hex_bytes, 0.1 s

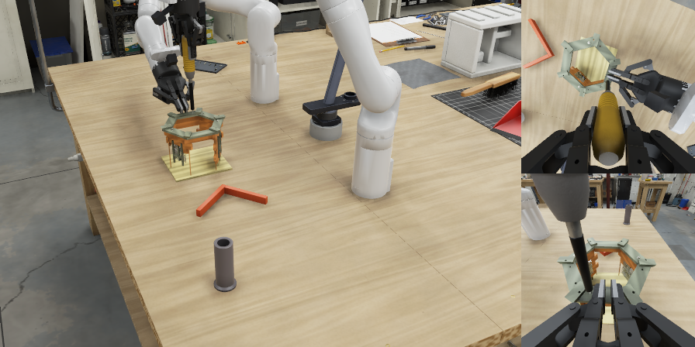R -224 675 1513, 40 41 -82, -90 0 -45, 7. L -194 511 1507, 0 100 1, -67 0 75, 30. Camera 827, 0 51 86, 100 0 0

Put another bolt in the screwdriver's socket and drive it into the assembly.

800800800800800800E687FE7FE80C800800800FFD
